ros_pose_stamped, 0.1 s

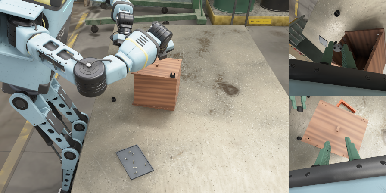R 522 -101 270, 0 62 -78, 91 32 26, 36. L 361 42 169, 0 -69 -72, 77 46 -44, 21. Base. Camera 491 -1191 881, -2 80 -60, 100 2 0
right_pose: {position: {x: 0.5221, y: -0.1012, z: 0.2697}, orientation: {x: -0.513, y: -0.793, z: -0.277, w: 0.178}}
right_gripper: {position: 0.0363}
left_pose: {position: {x: 0.3605, y: 0.0416, z: 0.1687}, orientation: {x: 0.396, y: 0.839, z: -0.337, w: 0.161}}
left_gripper: {position: 0.0214}
base: {forward: 0.0000, left: 0.0000, turn_left: 0.000}

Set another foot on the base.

right_pose: {position: {x: 0.4919, y: -0.0922, z: 0.2773}, orientation: {x: -0.518, y: -0.723, z: -0.369, w: 0.268}}
left_pose: {position: {x: 0.3808, y: 0.0362, z: 0.2054}, orientation: {x: 0.358, y: 0.791, z: -0.452, w: 0.204}}
left_gripper: {position: 0.0000}
base: {forward: 0.0000, left: 0.0002, turn_left: 0.000}
